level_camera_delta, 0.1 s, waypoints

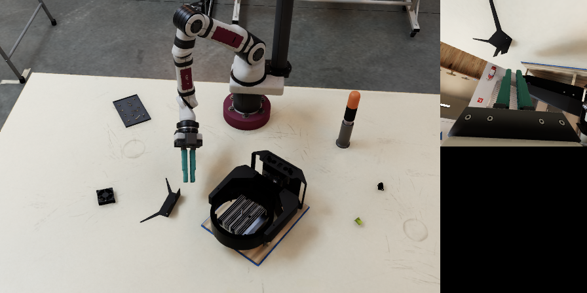R -100 1191 973, 3 54 -84, 94 27 21, 10. Camera 1267, 0 73 68, 100 0 0

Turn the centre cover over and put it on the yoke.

R483521520519558472500
